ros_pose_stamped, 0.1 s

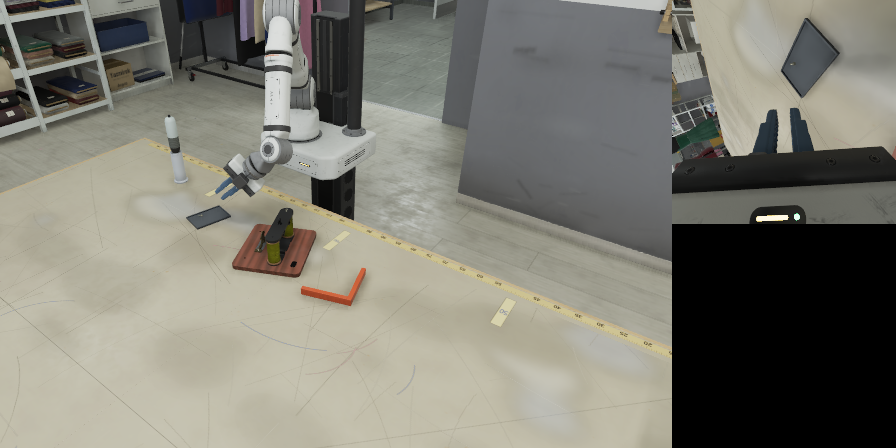R 542 111 119, 36 -67 -65, -27 59 -76, 14. Base. Camera 1359 1109 844, -67 -49 -55, -59 81 0
pose: {position: {x: 0.5420, y: 0.1105, z: 0.1194}, orientation: {x: -0.203, y: 0.886, z: -0.404, w: 0.108}}
gripper: {position: 0.0136}
base: {forward: 0.0000, left: 0.0000, turn_left: 0.000}

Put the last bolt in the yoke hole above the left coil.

pose: {position: {x: 0.5424, y: 0.0850, z: 0.1096}, orientation: {x: -0.328, y: 0.835, z: -0.439, w: 0.053}}
gripper: {position: 0.0131}
